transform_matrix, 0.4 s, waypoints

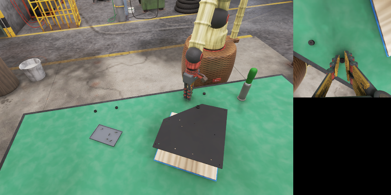R 371 -271 27, 1 1 -100, 60 -80 0, 16. Base. Camera 1099 -596 776, -71 7 -70, 15 99 -6
matrix: 0.797 0.604 0.010 0.371 0.604 -0.797 0.008 -0.271 0.013 -0.001 -1.000 0.027; gripper: 0.016
base: 0.000 0.000 0.000

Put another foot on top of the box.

matrix: 0.773 0.605 0.192 0.366 0.587 -0.796 0.147 -0.273 0.242 -0.001 -0.970 0.034; gripper: 0.011
